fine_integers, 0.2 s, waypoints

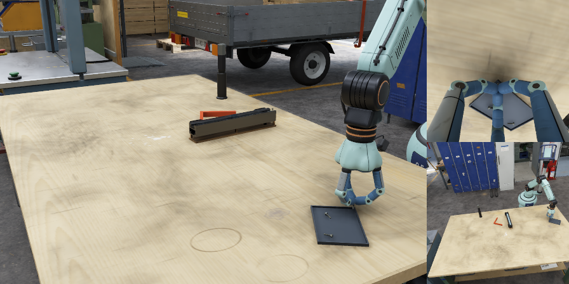R 494 166 18, 1 1 -100, 31 95 1, 0, tips 0 -8 132, 8 5 132, -7 4 131. Base. Camera 1168 827 489, -42 -84 -34, -89 45 -1
49444,16589,1792,4974,30926,174,13,0,-781,13218,758,473,13230,-650,363,13135,0,0,0

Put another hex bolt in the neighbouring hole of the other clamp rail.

49513,16584,1942,4975,30925,172,0,0,-622,13117,483,356,13083,-469,265,13098,-2,7,0
